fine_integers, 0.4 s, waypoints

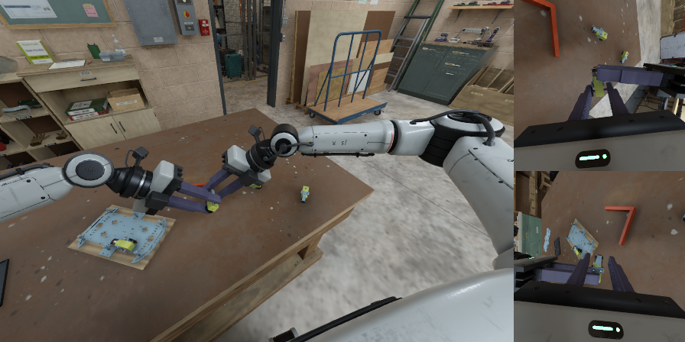R 500 -7 157, 23 69 -69, -1 -71 -71, 44. L 460 8 153, 1 -70 -71, -1 -71 70, 36. Base. Head -18 43. Camera 149 -26 545, 70 -23 -68, -31 -95 0
49964,-690,15692,-23447,1210,-2667,4414,46025,754,15292,23603,-45,96,3593,0,0,0,-3139,7496

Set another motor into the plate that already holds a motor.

51365,-5781,17083,-24794,-1348,-3229,4414,48572,6974,12558,25255,2949,-816,2630,1,1,-2,-3128,7500
